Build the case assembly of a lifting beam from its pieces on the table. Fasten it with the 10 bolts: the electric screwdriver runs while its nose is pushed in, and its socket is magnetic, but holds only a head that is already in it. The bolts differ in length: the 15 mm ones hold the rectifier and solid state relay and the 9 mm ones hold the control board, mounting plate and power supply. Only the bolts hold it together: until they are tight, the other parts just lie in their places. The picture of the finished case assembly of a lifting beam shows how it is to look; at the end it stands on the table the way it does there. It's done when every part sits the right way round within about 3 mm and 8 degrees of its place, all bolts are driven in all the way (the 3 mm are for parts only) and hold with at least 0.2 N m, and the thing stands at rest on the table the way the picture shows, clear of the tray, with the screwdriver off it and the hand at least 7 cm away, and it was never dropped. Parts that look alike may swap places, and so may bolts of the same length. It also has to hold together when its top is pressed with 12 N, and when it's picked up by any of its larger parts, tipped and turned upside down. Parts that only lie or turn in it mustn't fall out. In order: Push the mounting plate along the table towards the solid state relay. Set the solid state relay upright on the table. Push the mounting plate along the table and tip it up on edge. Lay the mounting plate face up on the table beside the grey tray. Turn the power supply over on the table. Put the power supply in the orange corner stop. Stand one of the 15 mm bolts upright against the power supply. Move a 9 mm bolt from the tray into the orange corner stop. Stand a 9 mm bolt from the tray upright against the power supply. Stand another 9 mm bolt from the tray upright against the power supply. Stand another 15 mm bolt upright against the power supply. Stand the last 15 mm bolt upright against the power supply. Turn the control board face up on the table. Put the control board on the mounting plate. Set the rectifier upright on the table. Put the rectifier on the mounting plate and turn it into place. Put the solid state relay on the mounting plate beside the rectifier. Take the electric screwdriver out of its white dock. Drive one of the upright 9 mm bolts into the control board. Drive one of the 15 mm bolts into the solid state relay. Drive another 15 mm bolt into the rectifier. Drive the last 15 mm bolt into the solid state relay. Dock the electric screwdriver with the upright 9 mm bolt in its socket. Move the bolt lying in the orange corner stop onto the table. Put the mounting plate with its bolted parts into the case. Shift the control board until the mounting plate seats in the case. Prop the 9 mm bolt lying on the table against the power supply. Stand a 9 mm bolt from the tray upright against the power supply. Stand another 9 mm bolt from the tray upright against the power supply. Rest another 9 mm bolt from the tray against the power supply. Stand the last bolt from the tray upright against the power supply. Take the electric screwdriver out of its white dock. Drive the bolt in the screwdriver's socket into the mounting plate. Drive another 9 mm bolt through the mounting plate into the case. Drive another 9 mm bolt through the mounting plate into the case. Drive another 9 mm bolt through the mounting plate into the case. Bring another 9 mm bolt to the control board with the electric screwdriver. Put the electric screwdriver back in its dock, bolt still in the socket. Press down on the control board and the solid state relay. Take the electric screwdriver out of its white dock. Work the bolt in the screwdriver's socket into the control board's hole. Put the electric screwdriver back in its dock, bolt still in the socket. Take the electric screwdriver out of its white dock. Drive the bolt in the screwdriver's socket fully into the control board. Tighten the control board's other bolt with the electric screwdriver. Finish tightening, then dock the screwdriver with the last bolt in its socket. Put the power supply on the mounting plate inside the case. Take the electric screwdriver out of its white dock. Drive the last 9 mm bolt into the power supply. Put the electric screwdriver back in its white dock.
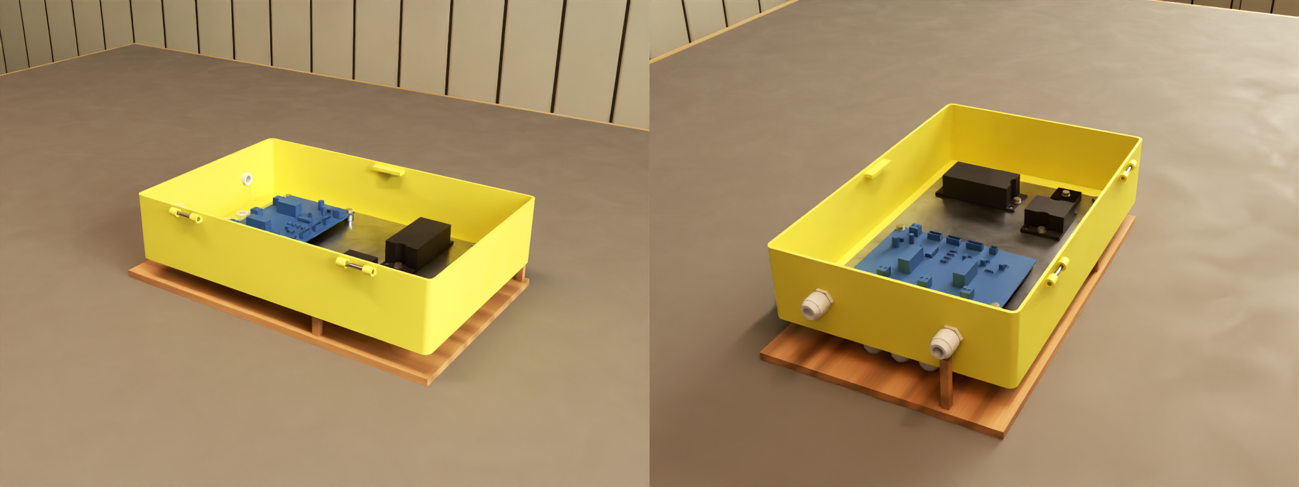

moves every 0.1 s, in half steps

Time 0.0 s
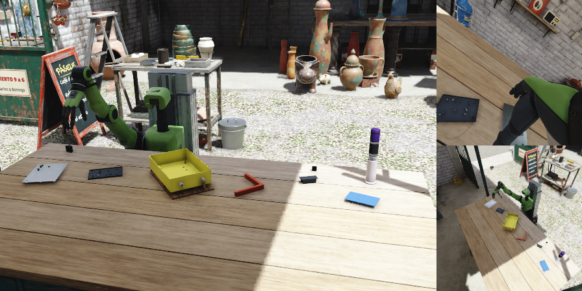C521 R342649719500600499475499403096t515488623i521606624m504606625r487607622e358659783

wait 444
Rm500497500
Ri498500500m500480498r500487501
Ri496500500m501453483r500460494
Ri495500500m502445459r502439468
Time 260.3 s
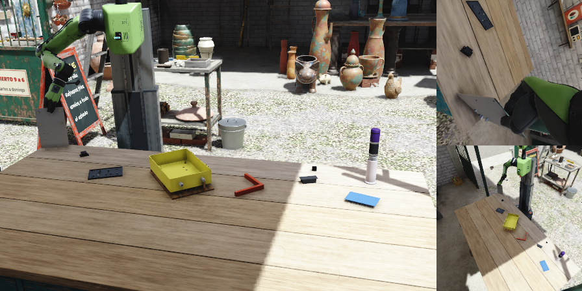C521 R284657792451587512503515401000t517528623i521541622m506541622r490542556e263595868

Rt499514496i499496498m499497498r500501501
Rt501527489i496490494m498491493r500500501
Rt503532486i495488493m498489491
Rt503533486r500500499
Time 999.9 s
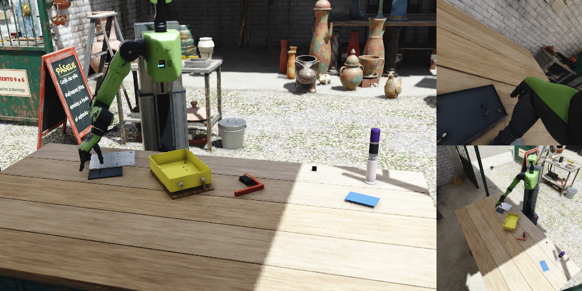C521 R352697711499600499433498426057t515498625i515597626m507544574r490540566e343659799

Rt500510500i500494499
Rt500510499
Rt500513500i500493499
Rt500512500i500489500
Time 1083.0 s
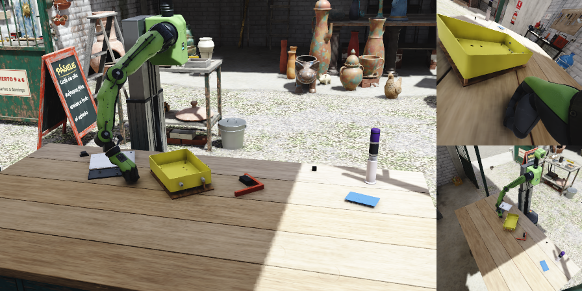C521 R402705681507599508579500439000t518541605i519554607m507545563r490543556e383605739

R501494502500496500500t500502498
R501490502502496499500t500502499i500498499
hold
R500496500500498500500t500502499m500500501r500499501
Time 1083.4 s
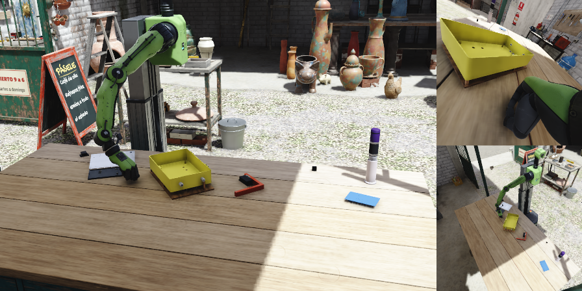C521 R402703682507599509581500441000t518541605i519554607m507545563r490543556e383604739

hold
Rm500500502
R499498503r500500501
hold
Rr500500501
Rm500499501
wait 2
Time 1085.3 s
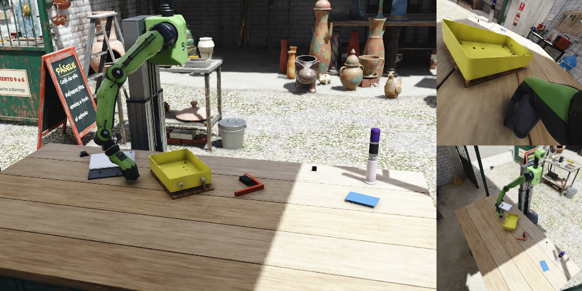C521 R402703682507599510581500442000t518541606i519554607m507544565r490541559e383604739

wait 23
R500498500500500500500
R500492500502498499500
R501482502504498500500
R500472500508496498500
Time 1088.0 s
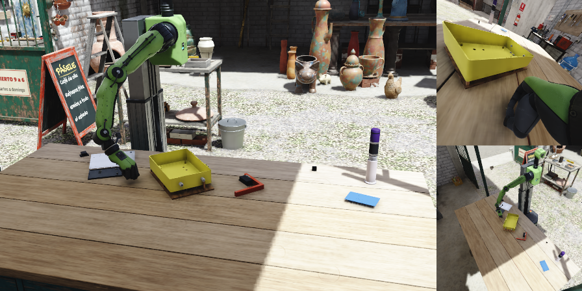C521 R402702682507599511582501442000t518541606i519554607m507544565r490541559e383603738

R500462500512492497500t500501499
R500452500515490495500
R502442499519488493500
R500432500521488492500t500502499i500497498
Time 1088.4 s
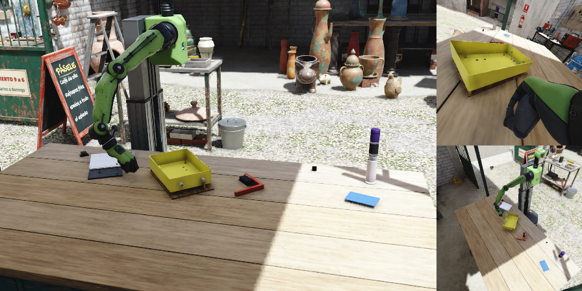C521 R402692682509597522585504448000t518541605i519554607m507544565r490541559e385597734

R499430503520488491500
R499434503517490490500
R501440502515492489500
R502450499512492492500
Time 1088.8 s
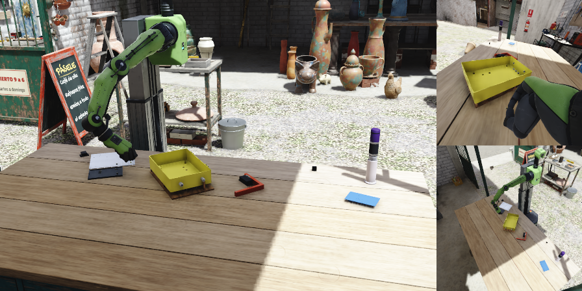C521 R402678682513593534589504455000t518541605i519554607m507544565r490541559e388594731

R503462501508494494500
R501478502
hold
hold
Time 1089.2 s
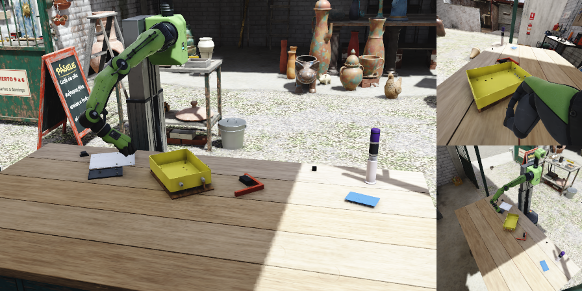C521 R402673683515591538591503458000t518541605i519554607m507544565r490541559e389593731

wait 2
B500500499
R496500502 B500500496
R490500502500502500500 B500500492
R486500502
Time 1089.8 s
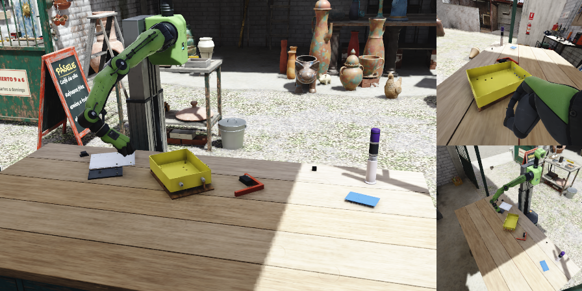C521 R400673683515591538590503456000t518541605i519554607m507544565r490541559e387593731

R494500501 B505500497
R509498500 B515500500
R517500499500498500500 B528500501
R518500496 B540500501
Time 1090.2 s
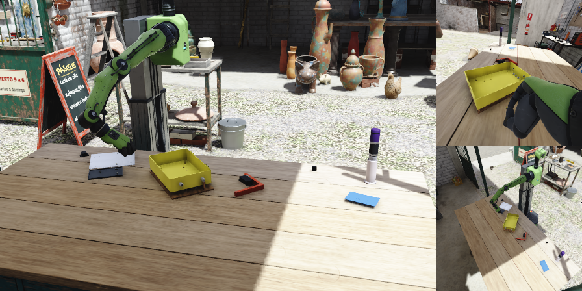C521 R404673682516591538590502456000t518541605i519554607m507544565r490541559e392593730

B550500501
B558500500
B564500500
B567500500
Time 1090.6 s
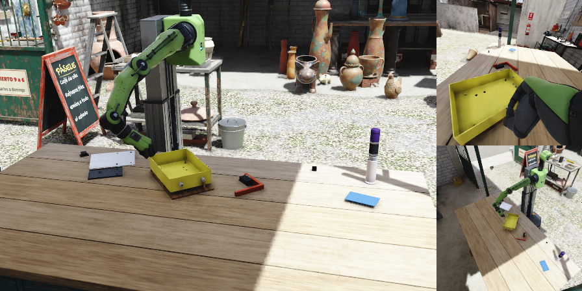C521 R427673675516591538590502456000t518541605i519554607m507544565r490541559e415593723

B569500501
B568500501
B565500501
B559500500
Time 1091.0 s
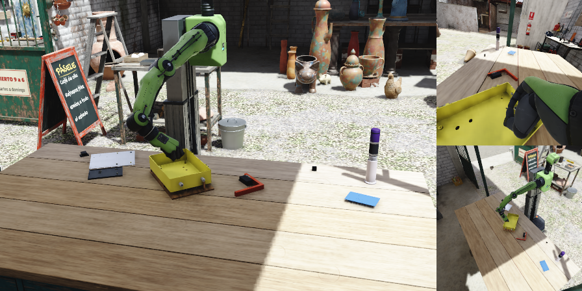C521 R452673669516591538590503456000t518541605i519554607m507544565r490541559e442593716

B551500500
B541500500
B530500500
B518500500
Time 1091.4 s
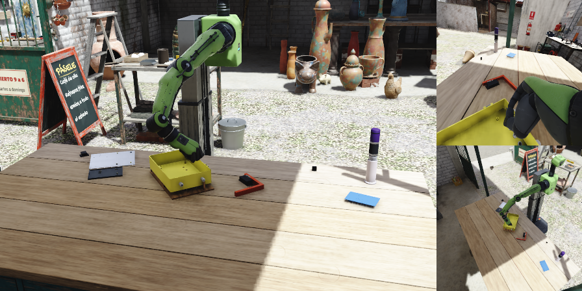C521 R473673663515591538590503456000t518541605i519554607m507544565r490541559e459593711

R495498503 B506500497
R480498505500502500500 B500500484
R454498511500508500500 B499500467
R431500517500512500500 B500500453
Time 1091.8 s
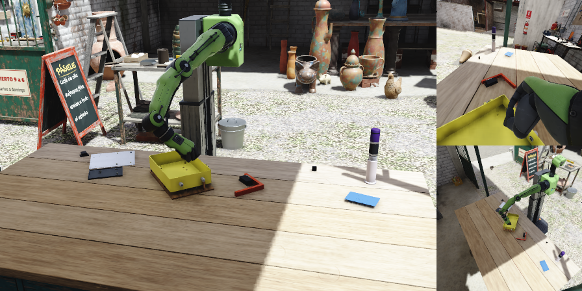C521 R463673664517591537587503451000t518541605i519554607m507544565r490542559e455594713

R436500519499512498500i501497498 B500500454
R472498511 B500500467
R520500495500496500500 B500500485
R559500479501490502500
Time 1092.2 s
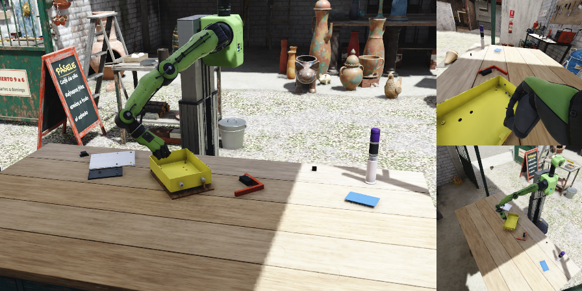C521 R441673671524591534579502439000t518541605i519554607m507544565r490541559e442596720

R566500476501488502500
R548500484500492500500
R522498494500496500500
hold
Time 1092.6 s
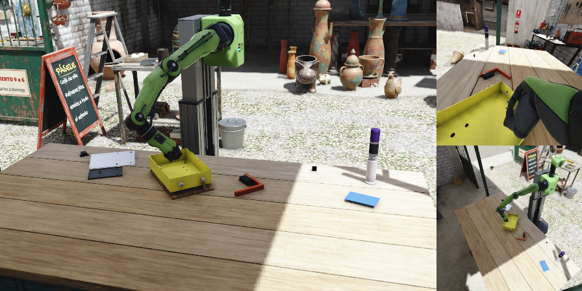C521 R451673667521591536583503444000t518541605i519554607m507544566r490541559e445593717

hold
hold
hold
R500500500
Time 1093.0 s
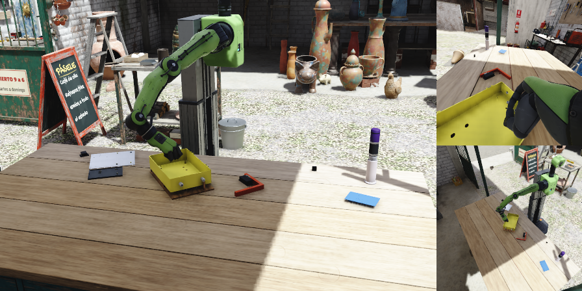C521 R451673667521591536583503444000t518541605i519554607m507544566r490541559e445593717

hold
hold
hold
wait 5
R505500496
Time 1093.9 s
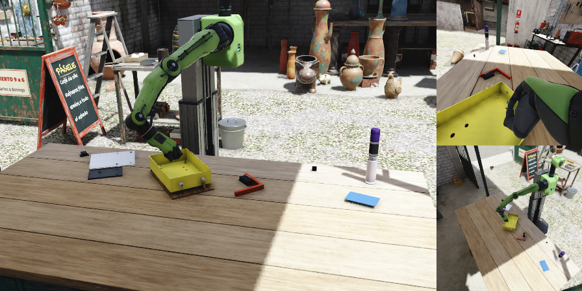C521 R451673667521591536583503444000t518541605i519554607m507544566r490541559e445593717

R517506481493504499500
R533512462488510497500
R550516446482514495500t501502499
R560516436480516494500
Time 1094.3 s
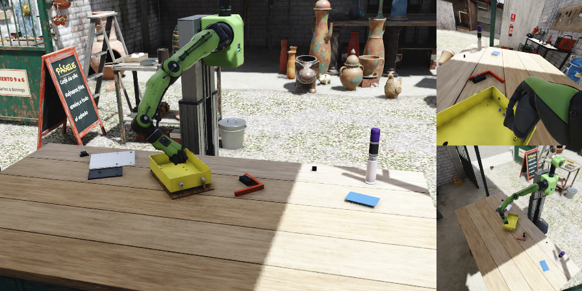C521 R459676658525593525579495438000t518541605i519554607m507544566r490541559e447595716

R570516429477520493500
R575514429478522491500
R584512434479522488500
R588510438481522487500
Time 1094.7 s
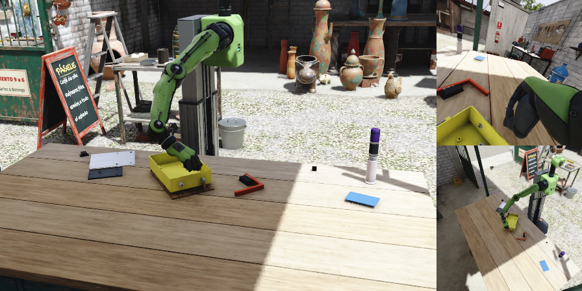C521 R476678644534594507568481429000t518541605i519554607m507544566r490541559e451599715

R593506445485522487500
R594502451489522485500
R598500458490522485500
R601498466491520482500
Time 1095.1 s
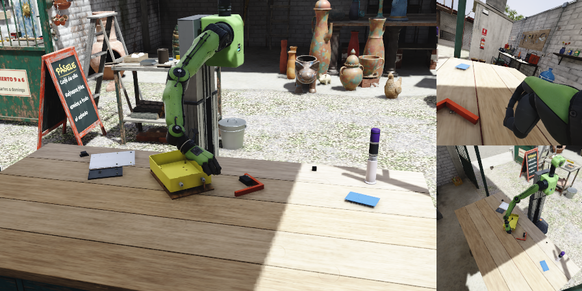C521 R496678634544590494554469422000t518541605i519554607m507544566r490541559e455603714

R605496475494520483500
R607492483498518481500
R608490491500516480500
R607488498502516481500
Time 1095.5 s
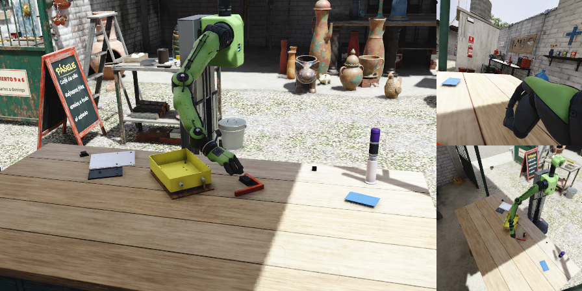C521 R519676631554583487539462416000t518541605i519554607m507544566r490541559e460608714

R605484503504516480500
R604482510504514480500
R604480515507514481500
R603478522509514482500
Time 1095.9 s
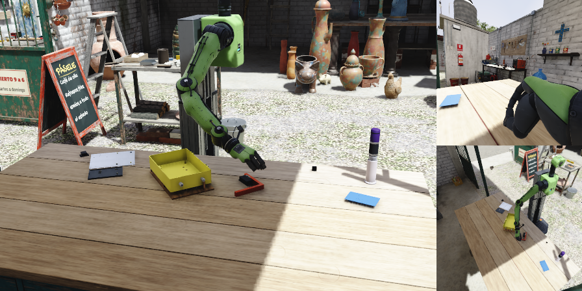C521 R541672634564576485524462411000t518541605i519554607m507544566r490541559e465614715

R602480529511516481500
R600480534514518482500
R597482541516520483500
R587484543520524486500
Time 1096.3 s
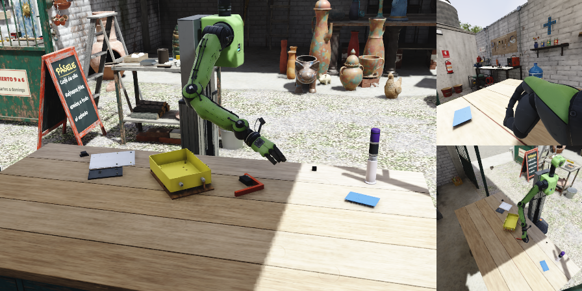C521 R561668641570569483508470405000t518541605i519554607m507544566r490541559e471621718

R570492540522528490500
R548500535523530493500
R524512528524530500500
R508520523522530505500
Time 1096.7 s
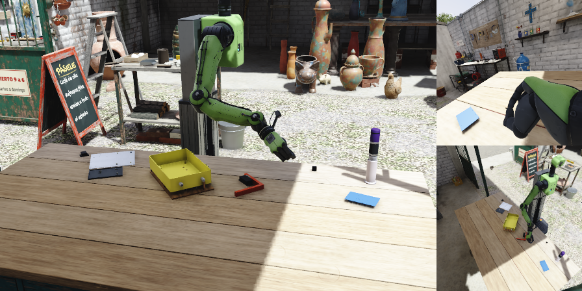C521 R570669648568570480486486402000t518541605i519554607m507544566r490541559e479628722

R496528520521530508500
R486532518522530509500
R479536517521530512500
R473536517520530515500
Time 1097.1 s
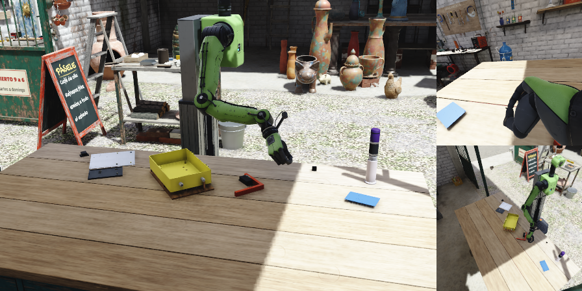C521 R566676651558578478466499406000t518541605i519554607m507544566r490541559e484632725

R466538516521528517500
R462536518519528517500
R458536518519528517500
R454534520520528519500
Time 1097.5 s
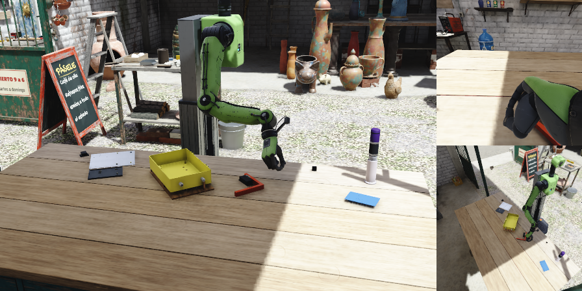C521 R557684654543587479447506416000t518541605i519554607m507544566r490541559e487634727

R452534520518528520500
R451532523518528520500
R449530524519528522500
R448526525519528522500
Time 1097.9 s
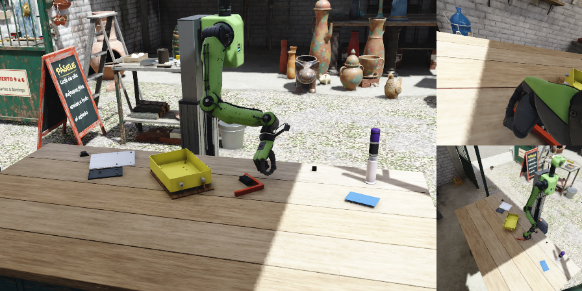C521 R546691659526595484430507429000t518541605i519554607m507544566r490541559e490636728

R448524527517526523500
R449520528517524523500
R452514529517524521500
R457510527514522520500
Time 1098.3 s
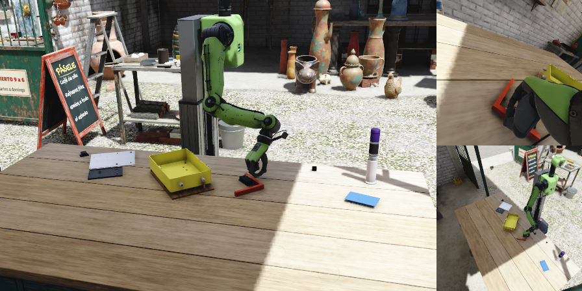C521 R536695665509599492418502443000t518541605i519553607m507544566r490541559e493636729

R465508523512518516500
R471506518509514514500
R478504515507510510500i500498499
R487504510505506506500
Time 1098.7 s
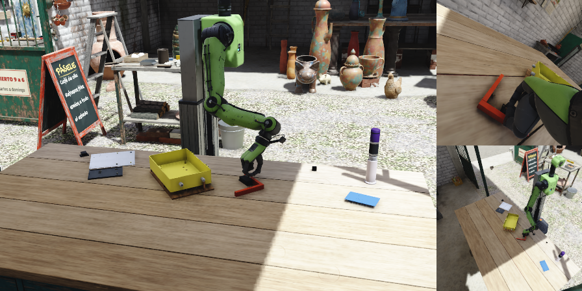C521 R530697669500600498413498451000t518541605i519553607m507544566r490541559e494637729

R494508505
R496512502503502501500
hold
hold
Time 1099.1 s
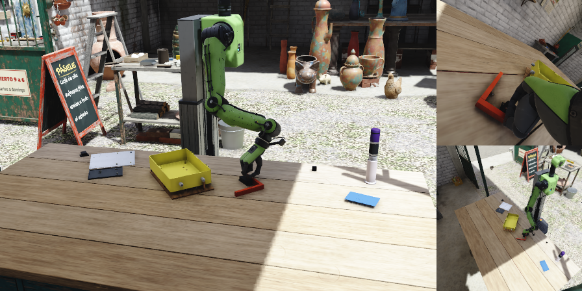C521 R529698669499600499412498452000t518541605i519553607m507544566r490541559e495637729

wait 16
Rt500502499
hold
hold
hold
hold
hold
hold
hold
hold
hold
hold
hold
hold
R502504499
R505508497501500497500
R505510497
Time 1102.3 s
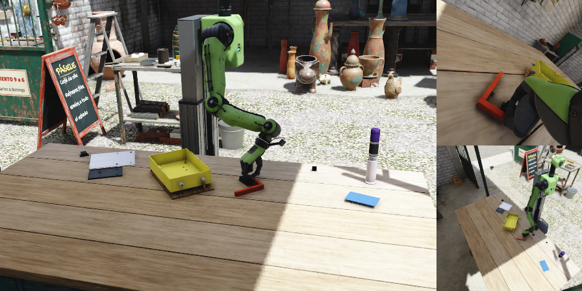C521 R530699669499600499412499452000t518541605i519553607m507544566r490541559e496637729

R504508498
R500506500
R500506500
hold
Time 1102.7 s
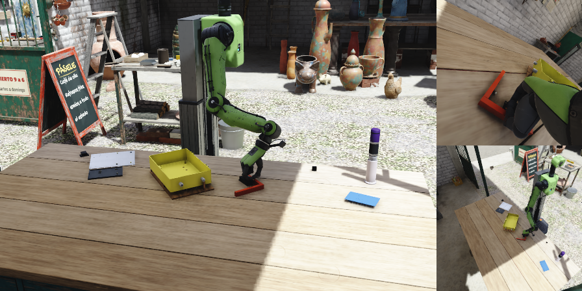C521 R530701669500600500412500452000t518541605i519553607m507544566r490541559e497637729

hold
hold
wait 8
Rt500501500i500499500
Rt500499500i500499500
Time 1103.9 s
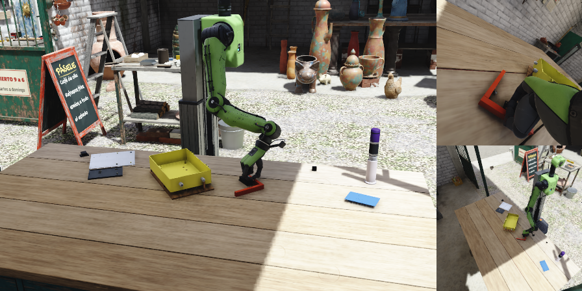C521 R530701669500600500412500452000t518541606i519553607m507544566r490541559e497637729

Ri500501500
Rt500499500
Rt500499500i500502500m500500501r500500501
Rt500499500m500501503r500499504
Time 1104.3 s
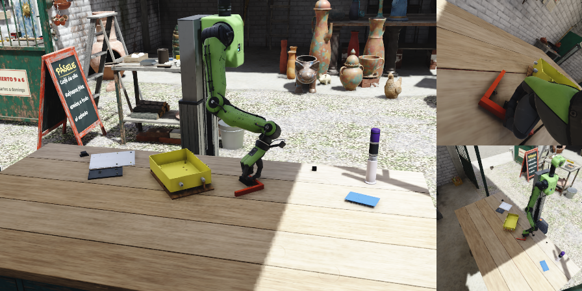C521 R530701669500600500412500452000t518540606i519555607m507544566r490541559e497637729

Rt500498501m500500506r500499505
Ri499502501m500500506r500499505
Rt499497501i499503501m499499505
Rm499500502r500500502
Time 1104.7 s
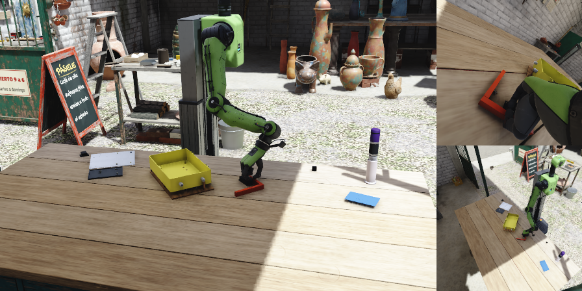C521 R530701669500600500412500452000t518537606i518557608m506543573r490540565e497637729

R501500502500500500500m500500502
Rt500499500m500500501
hold
hold
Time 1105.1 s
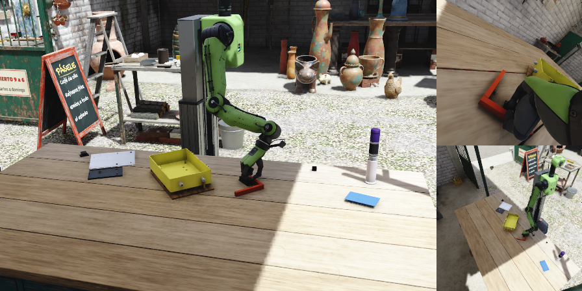C521 R530701669500600500412500452000t517536607i518558608m506543574r490540566e497637729

hold
hold
R500498500
R500494500
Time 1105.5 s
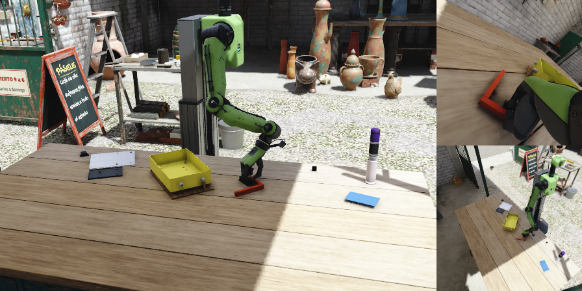C521 R530701669500600500412500452000t517536606i518558608m506543574r490540566e497637729

R499488503498500501500
R497486508
R493486519499500503500
R488490530499500503500
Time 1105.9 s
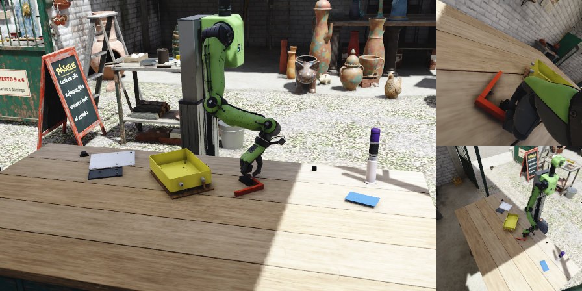C521 R529698672499600498412498452000t517536607i518558608m506543574r490540566e494637730

R489494532499500503500
R493498519
R500500504500500500500
R500500500
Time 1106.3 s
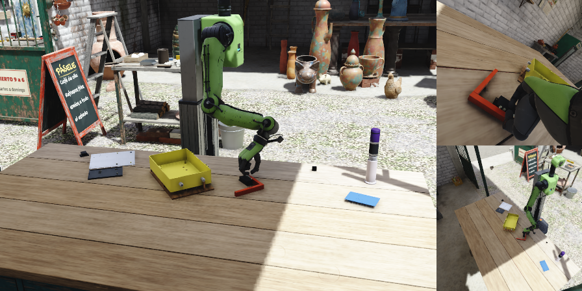C521 R528697675498600498413497452000t517536607i518558608m506543574r490540566e491638731

hold
hold
hold
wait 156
R501492502
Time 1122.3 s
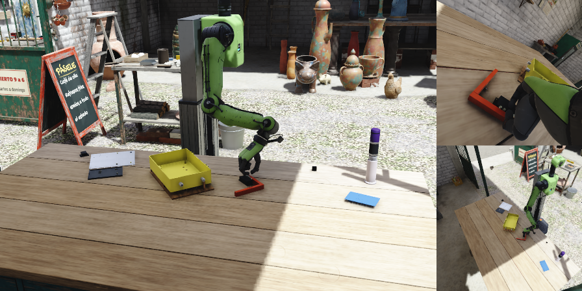C521 R528697675498600498412497452000t517536607i518558608m506543574r490540566e491638731

R501480502498500501500
R501466502497500504500
R500454500497500504500
R500442500493496503500
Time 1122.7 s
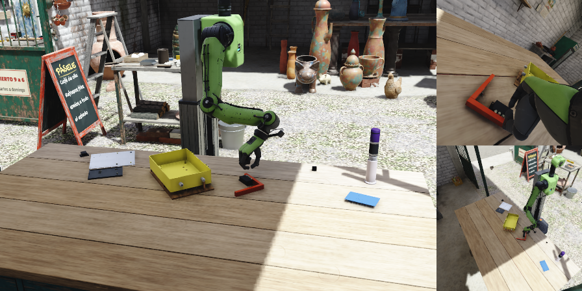C521 R528690675496600496413494452000t517536607i518558608m506543574r490540566e490637730

R501432497489490501500t500496500i500504500
R501426497483484497500t500488501i499512500
R501424497477480493500t499487501i498514500
R501422497474478492500t499490501
